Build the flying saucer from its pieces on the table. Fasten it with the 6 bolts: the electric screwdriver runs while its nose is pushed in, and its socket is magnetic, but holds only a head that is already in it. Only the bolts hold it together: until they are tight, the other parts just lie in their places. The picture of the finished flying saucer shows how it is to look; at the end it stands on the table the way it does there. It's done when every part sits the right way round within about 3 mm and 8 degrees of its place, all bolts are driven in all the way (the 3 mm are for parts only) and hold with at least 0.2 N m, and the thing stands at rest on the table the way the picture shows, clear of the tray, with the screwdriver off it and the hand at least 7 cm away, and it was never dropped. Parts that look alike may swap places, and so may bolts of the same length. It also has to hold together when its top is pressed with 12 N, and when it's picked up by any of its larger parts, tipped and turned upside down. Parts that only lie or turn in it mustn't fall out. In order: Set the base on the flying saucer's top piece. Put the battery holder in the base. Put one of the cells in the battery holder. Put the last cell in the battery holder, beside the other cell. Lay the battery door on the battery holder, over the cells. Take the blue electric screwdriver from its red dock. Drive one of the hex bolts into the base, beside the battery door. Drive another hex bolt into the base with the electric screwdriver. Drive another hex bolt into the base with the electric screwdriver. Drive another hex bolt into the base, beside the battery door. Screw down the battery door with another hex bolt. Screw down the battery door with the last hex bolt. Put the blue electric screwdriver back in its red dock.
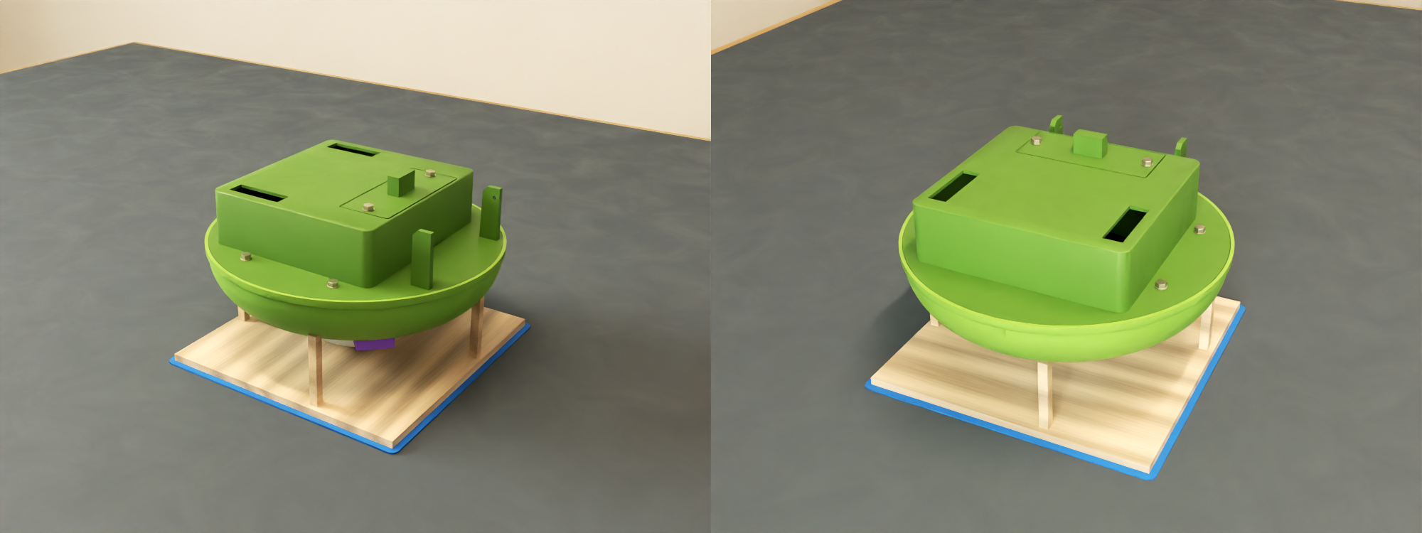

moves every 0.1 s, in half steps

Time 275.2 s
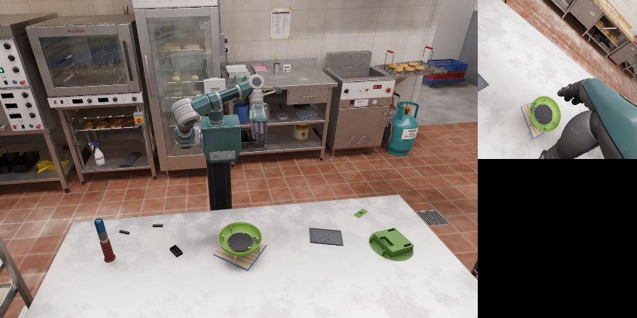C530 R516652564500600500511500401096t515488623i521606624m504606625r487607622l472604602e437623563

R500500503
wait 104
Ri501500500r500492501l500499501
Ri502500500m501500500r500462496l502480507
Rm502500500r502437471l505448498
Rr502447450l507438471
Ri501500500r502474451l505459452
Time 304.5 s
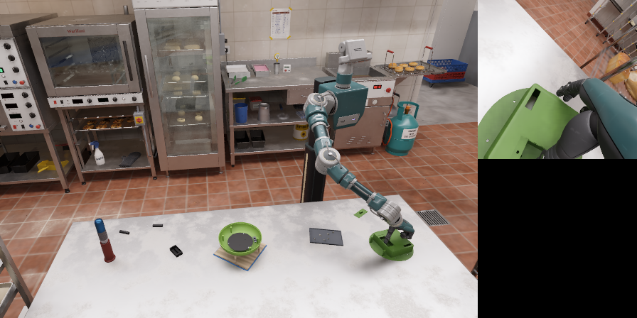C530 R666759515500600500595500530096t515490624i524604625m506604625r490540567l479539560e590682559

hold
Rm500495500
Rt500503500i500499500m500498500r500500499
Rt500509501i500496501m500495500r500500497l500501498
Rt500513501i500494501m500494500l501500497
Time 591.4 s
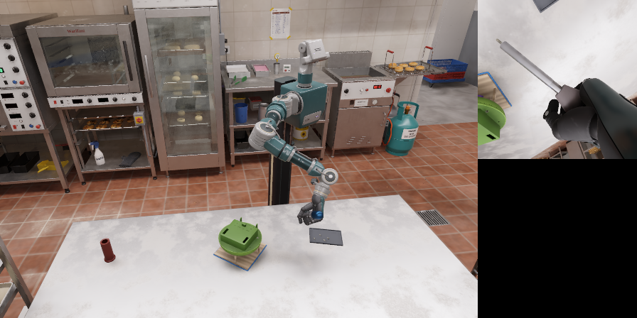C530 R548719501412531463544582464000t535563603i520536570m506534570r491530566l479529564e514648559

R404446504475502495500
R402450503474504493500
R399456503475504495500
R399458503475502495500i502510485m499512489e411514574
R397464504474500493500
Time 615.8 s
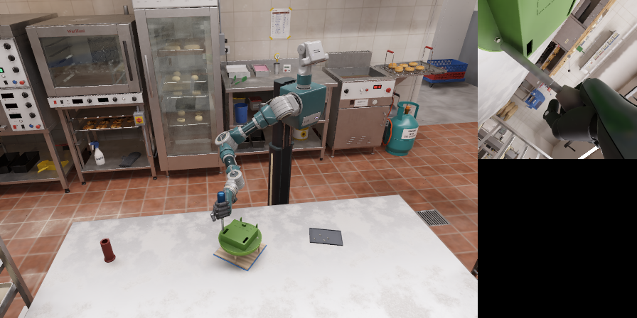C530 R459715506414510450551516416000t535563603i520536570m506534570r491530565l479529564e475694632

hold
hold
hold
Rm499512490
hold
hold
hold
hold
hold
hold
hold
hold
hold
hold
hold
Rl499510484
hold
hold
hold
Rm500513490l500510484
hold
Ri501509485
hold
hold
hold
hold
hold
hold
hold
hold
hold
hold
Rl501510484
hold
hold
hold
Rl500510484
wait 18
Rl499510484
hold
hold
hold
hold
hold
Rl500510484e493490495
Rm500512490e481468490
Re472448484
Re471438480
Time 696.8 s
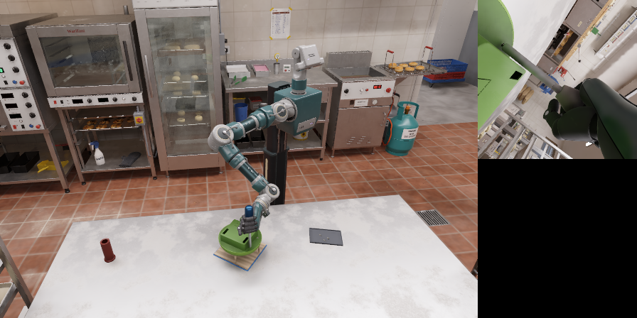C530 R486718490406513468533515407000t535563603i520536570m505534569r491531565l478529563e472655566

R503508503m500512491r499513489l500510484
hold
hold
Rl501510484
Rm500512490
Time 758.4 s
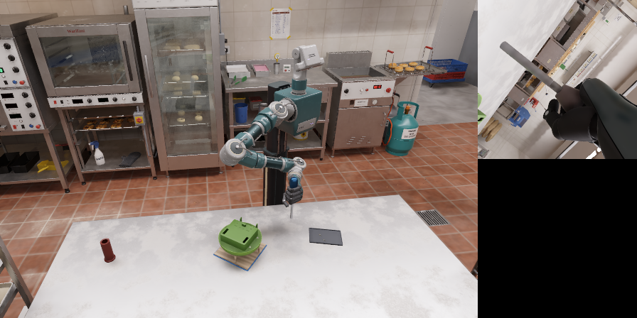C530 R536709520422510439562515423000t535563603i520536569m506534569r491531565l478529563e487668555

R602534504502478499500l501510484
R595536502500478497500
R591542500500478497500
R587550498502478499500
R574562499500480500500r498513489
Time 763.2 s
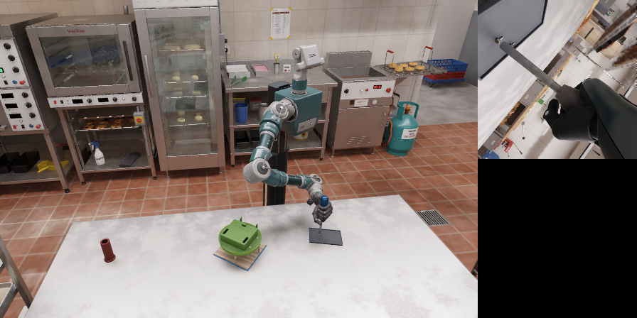C530 R575735518445511417583516447000t535563603i520536570m505535570r491531565l478529563e511688549

R504508505502496499500m500512490
R511502504502492499500i501509485
R521500503502482499500
R531502503500470500500
R537502504500464500500l501510485e486478496
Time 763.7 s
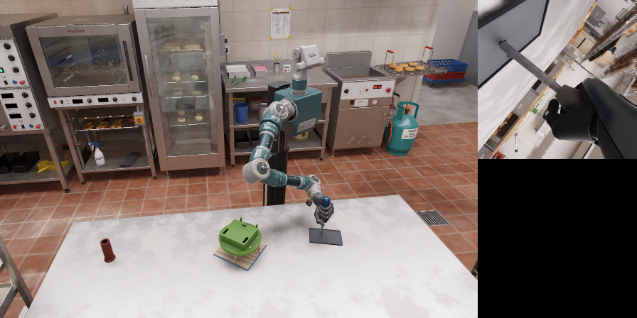C530 R579736518456512411589516458000t535563603i520536569m505534569r491531565l478529563e510687549

R541500505500462500500
R545500504502460499500
R546500506500460500500
R545500507499460498500
R546500506499460498500
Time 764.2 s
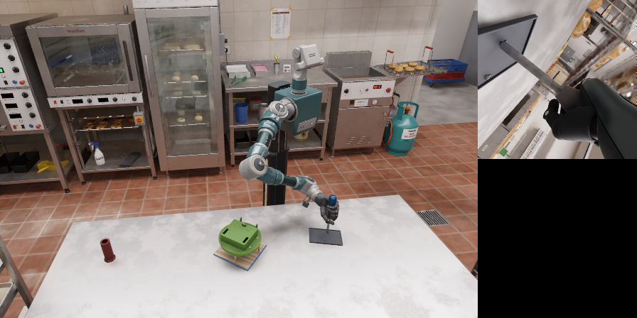C530 R592736519489512401598516491000t535563603i520536569m505535569r491531565l479530563e506682548

R545500507500460500500
R546502509500460500500e495478494
R543502511499466498500
R540502511499472498500
R535500510499482498500
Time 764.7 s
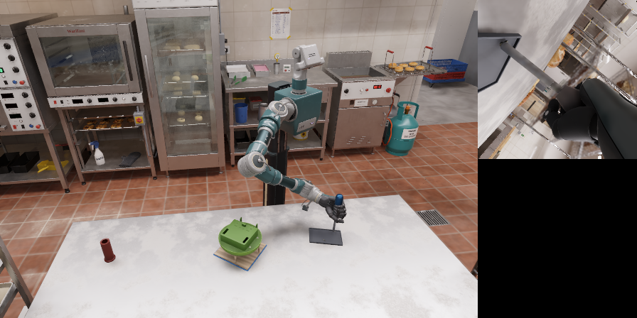C530 R603737520518512402597516520000t535563603i520536569m505535569r491531565l479530563e506678547

R529500510499490498500l500509485
R522500511499490498500
R516502513500484500500
R510500512502484499500
R506500511500488497500
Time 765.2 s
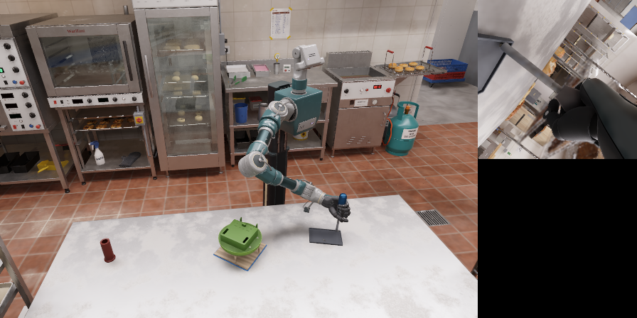C530 R610737522532511406593517534000t535563603i520536569m505534569r491531565l478530563e506677546

R505498509
R502494506503498497500
R504488505
R503482503504504499500i501509486
R503484497505512503500
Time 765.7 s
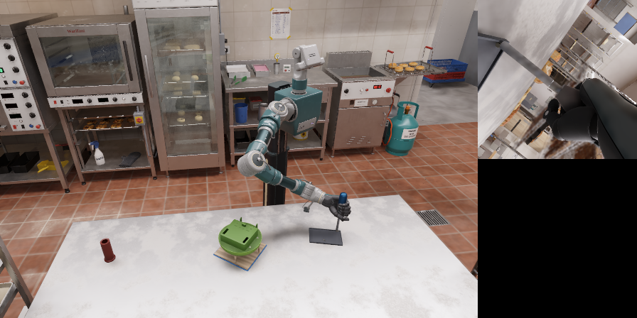C530 R610735522535512407591516537000t535563603i520536569m505535569r491531565l478530563e505676546

R505492491507522512500
R505500488511528517500e540496483
R505504488512532518500
R501506486512534518500
R499506486514534517500r499513490
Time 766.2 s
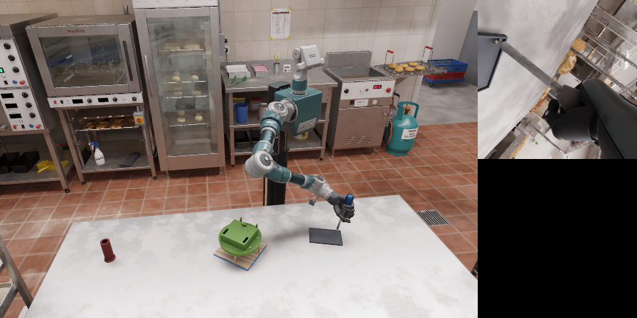C530 R610736518510523403595527516000t535563603i520536569m505535569r491531565l478530563e514676543

R496506485514534517500
R497506484516534516500
R494508484517534514500r499513489
R492506484516534513500
R487506487516534513500e537498495
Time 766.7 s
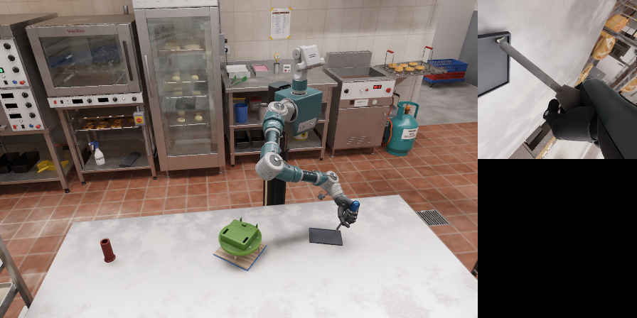C530 R607739513477535409592539492000t535563603i520536569m505535569r491531565l479530563e525676541

R485508489516534510500
R483508488516536510500
R480510488516536510500
R481508490516534507500r498513489
R477508491516536507500
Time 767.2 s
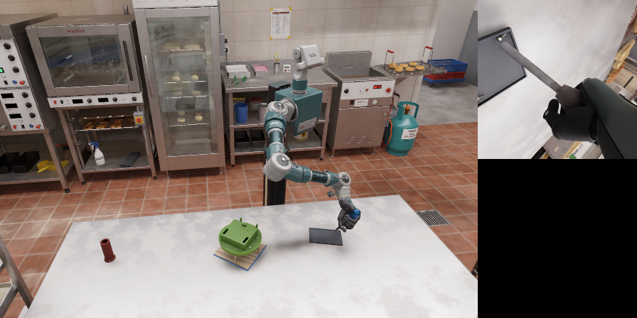C530 R601742510447543426582550471000t535563603i520536569m505535569r491531565l479530563e532677540

R476508493515536506500
R475508495515536506500
R475508498517536504500e517502502
R473508499515536503500
R473508502515536503500
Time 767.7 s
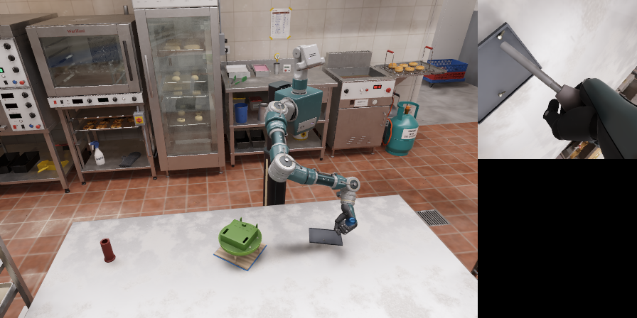C530 R594745509425548454566559454000t535563603i520536569m505535569r491531565l478530563e537678541

R474510506515536503500
R472510507514536501500
R472508507514536501500i500510486
R471508509514536501500
R473506512514536499500
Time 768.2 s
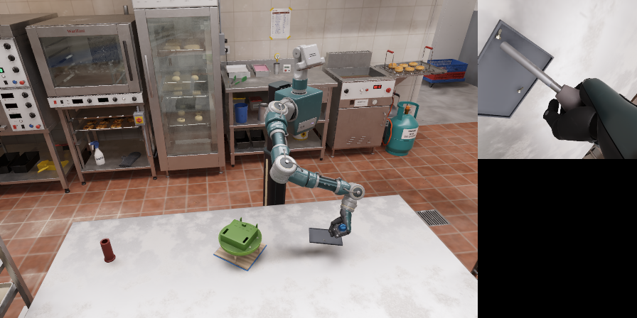C530 R587748511415550484549567445000t535563603i520536569m505535569r491531565l478530563e538681542

R473508514514536499500
R474508516513536500500
R474508519512536498500l500510485e496504501
R475508520512536498500
R475508523513538497500i501510486
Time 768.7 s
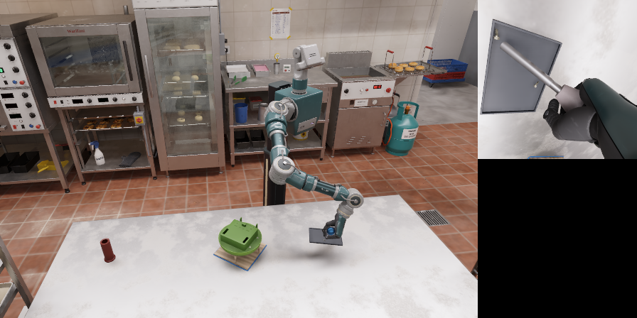C530 R579751516415550518531574440000t535563603i519536569m505535569r491531565l478530563e537683543

R478508526513538497500
R478504526513536497500
R480504529513536497500
R481504531513538497500
R484506531512538495500
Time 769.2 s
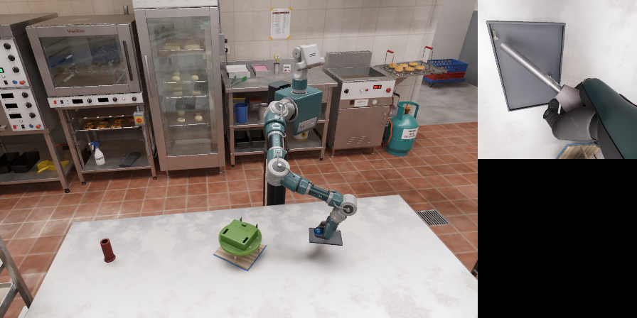C530 R574754525430547554510582443000t535563603i520536569m505535569r491531565l478530563e532686544

R487506531510536497500
R490506535510536497500
R491506536512536495500
R492506535511538494500
R495506535511538494500e469506507
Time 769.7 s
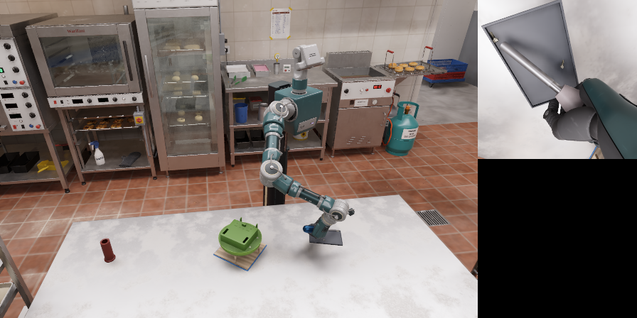C530 R572756534454541578496587451000t535563603i520536569m505535569r491531565l478530563e525689547

R496504537511538494500
R501502538511536494500
R502502537511536494500
R503502532509532495500
R503502526507526496500
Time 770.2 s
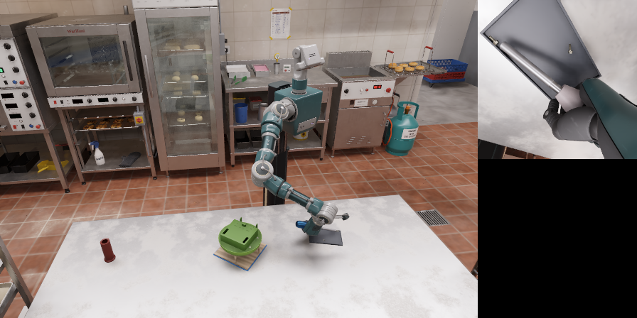C530 R573757544483534593486592464000t535563603i520536569m505535569r491531565l478530563e516691550

R503500516503516497500
Ri502509486
hold
hold
hold
hold
hold
Ri501509486
hold
hold
hold
hold
hold
hold
hold
hold
Ri500510486
hold
hold
hold
hold
hold
hold
hold
hold
Ri501510486
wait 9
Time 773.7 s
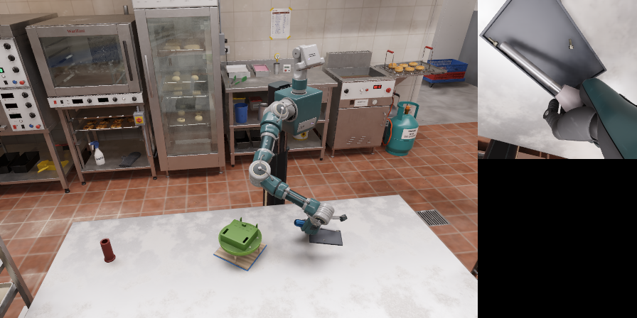C530 R573757545490532594485593467000t535563603i520536569m505535569r491531565l478530563e514692551

R501498504496498501500
R498502507497494503500
R496506508497492503500
R499510506i502509486
R501510504
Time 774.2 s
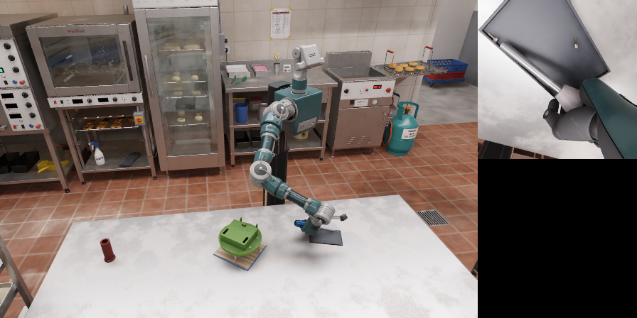C530 R573759546486533593486593465000t535563603i520536569m505535569r491531565l478530563e515692551

R504508507
R505506509
R511502507
R512502505
R514502504r498513489
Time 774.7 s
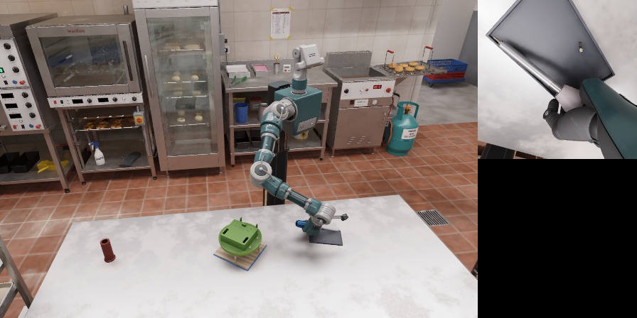C530 R575760547488534593487592464000t535563603i520536569m505535569r491531565l478530563e515693551

R511502504i501510487
R509502505
R511504507
R512504508
R511504507501496504500
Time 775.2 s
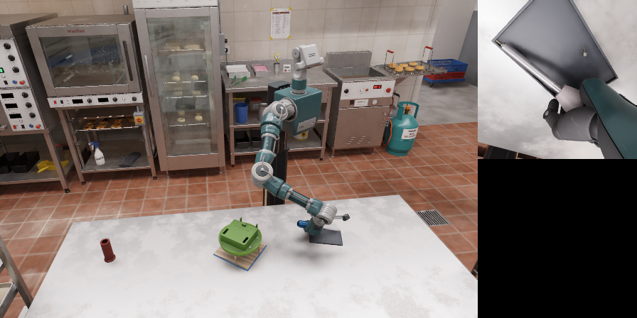C530 R577760547488535593487592464000t535563603i520536569m505535569r491531565l478530563e517694551

R508504501501492504500
R506502498502488506500
R505500493501484507500
R505502493501484507500
R505502493502484506500
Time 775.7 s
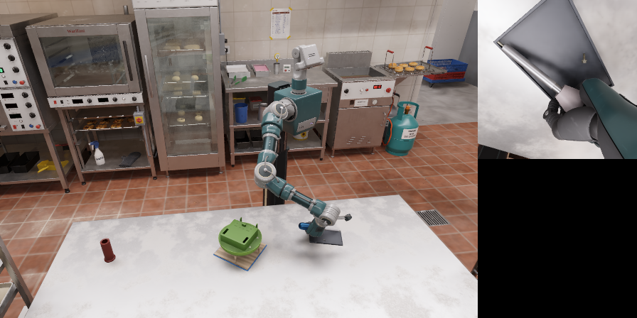C530 R577760545481535592489592463000t535563603i520536569m505535569r491531565l478530563e520694550

R503502495501486504500r499513489
R503502495499486506500
R505502496501488507500
Ri501510487
R504502505502494506500
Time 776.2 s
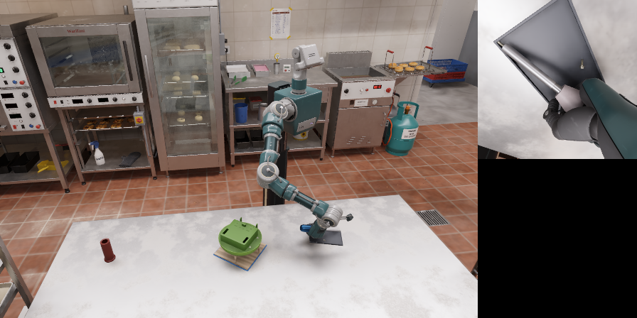C530 R576760542474535590493592462000t535563603i520536569m505535569r491531565l478530563e523693549

hold
Rm500512490
hold
Rl500509484
R501496504
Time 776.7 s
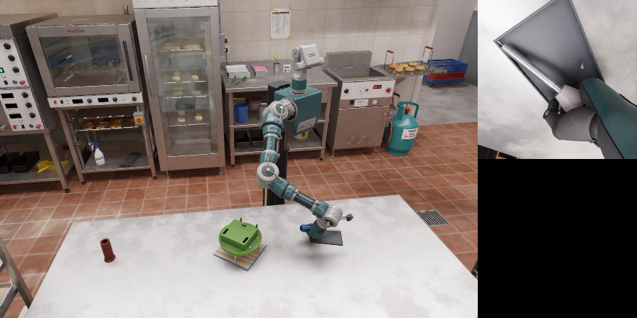C530 R576760542474535590493592462000t535563603i520536569m505535569r491531565l478530563e523693549

R497492503
R494488499
R493486498
R488482495
R485478491
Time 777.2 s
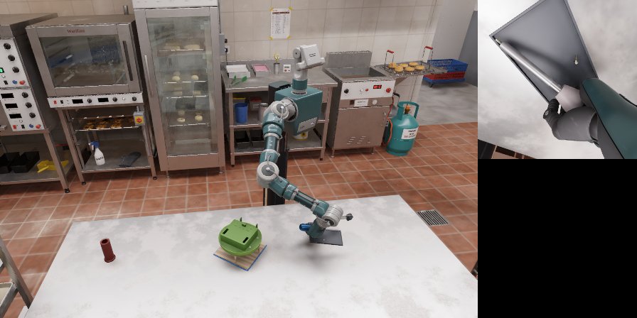C530 R574757541472533590491593463000t535563603i520536570m506535569r491531565l478530563e523692549

R485476489
R490478488
R492484491
R497492497
hold
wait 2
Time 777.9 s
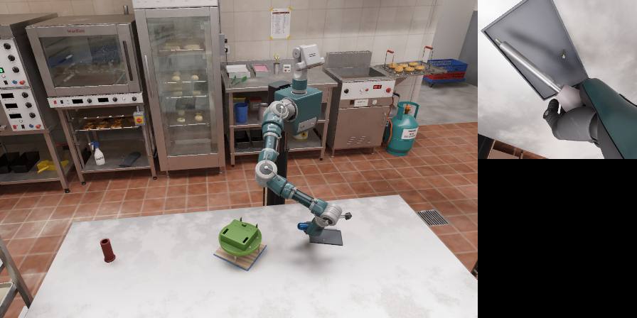C530 R572754538472533590491593463000t535563603i520536570m506535569r491531565l478530563e521690548

hold
hold
R501498502497500500500l501510484
hold
Ri501509486
hold
hold
hold
hold
Rl500509484
hold
hold
Ri500509486
hold
hold
hold
hold
Rr498513489
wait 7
Ri501509486
hold
hold
hold
hold
R500496503
R492486496495494497500
R480472488490486490500i501509485r499513489
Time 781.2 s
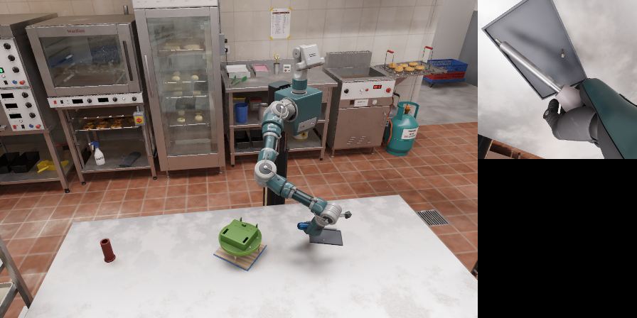C530 R570752537470535588494592461000t535563603i520536570m506535569r491531565l479530563e520690548

R467460476484478487500
R453454469480474485500
R444458463477472485500
R438464463476472486500
R434468461474472488500e434452511
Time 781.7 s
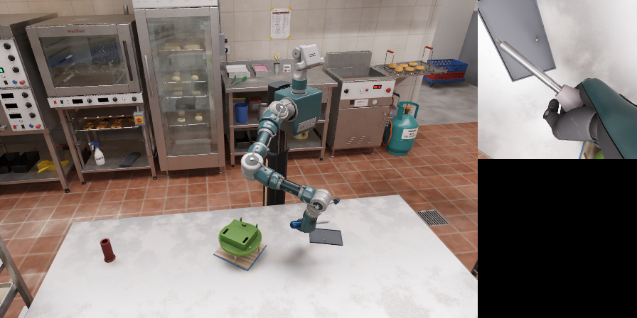C530 R556743527456555571516583446000t535563603i520536569m506535569r491531565l479530563e506681548

R428468460473472489500m499512490
R425464463470474491500
R424464467468476493500
R422462466468478495500
R421462467467478498500
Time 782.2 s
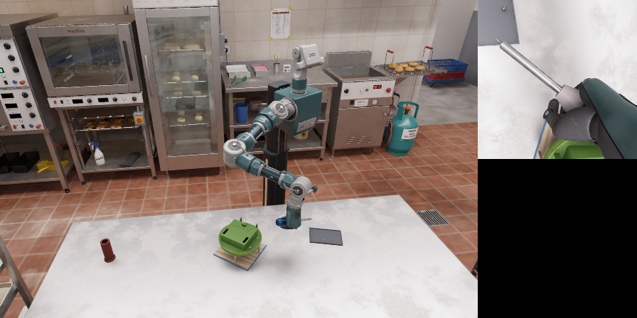C530 R538736517447571546533567434000t535563603i520536569m505535569r491531565l479530563e487667554

R419460471466480502500
R416458473464482506500
R417458478464486509500m500512490
R418458482465488514500
R422456487467490517500r498513489
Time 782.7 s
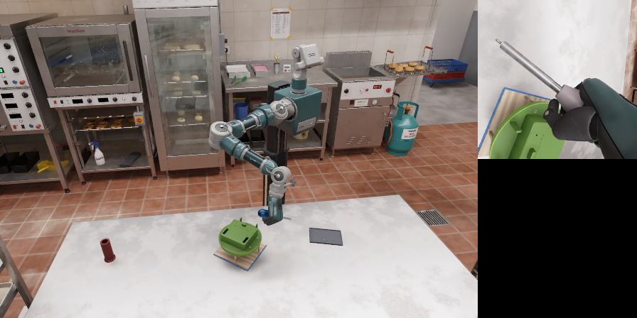C530 R516727509437577514540547422000t535563603i520536569m505535569r491531565l479530563e472651566

R427454490467492520500
R434456495468494521500
R439456501468496524500
R445458506470498527500e486474527
R451458509473500530500
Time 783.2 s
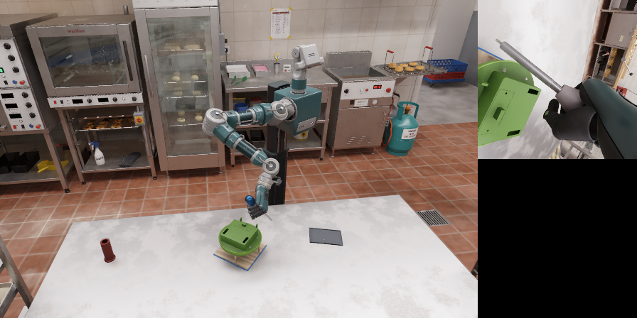C530 R497714506421560489536530412000t535563603i520536569m505534569r491531565l479530563e466640575

R458462509476504530500l500510485
R463464512477506532500
R472468513477506532500
R479472515480506532500
R489474515483510532500
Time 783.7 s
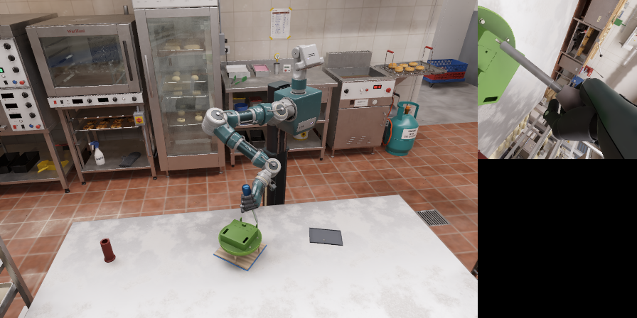C530 R488705509407533484524521405000t535563603i520536569m505534569r491531565l479530563e466639575

R497478515484510534500
R503490516486510530500r498513490
R506504516488508523500
R503514510493506514500
R502520506
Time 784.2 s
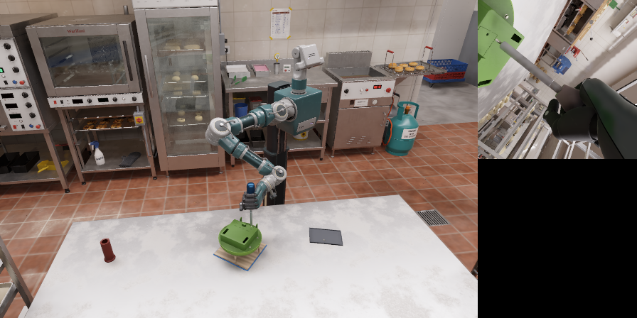C530 R488704511401512488514515402000t535563603i520536569m505535569r491531565l479530563e470648569

R501514504
hold
hold
hold
Rm500512491r499513489
hold
hold
Ri500509486
hold
hold
hold
hold
hold
hold
Ri501509486
hold
hold
hold
hold
hold
hold
hold
Rm499512490
hold
hold
Rm500512490r498513490
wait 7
Rl500510486
hold
hold
hold
hold
Rr498513489
hold
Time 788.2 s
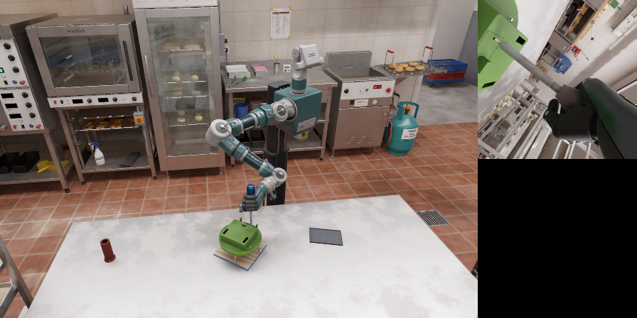C530 R488706511401511488513515402000t535563603i520536569m505535569r491531565l478530563e470649568

R500498503502498499500
Rr499513489l500509485
R500500503
hold
R500500503
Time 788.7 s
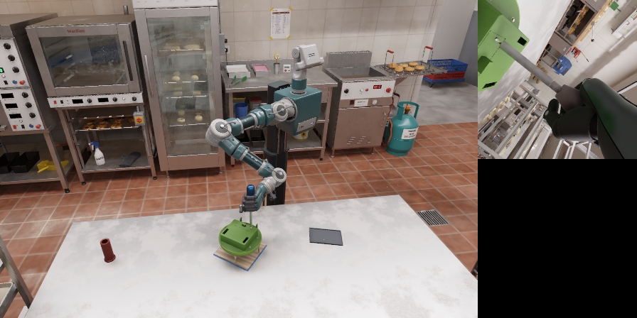C530 R488706511401511488514516402000t535563603i520536569m505535569r491531565l478530563e470649569

R500500503
hold
R503500503
R503500503
R501500504
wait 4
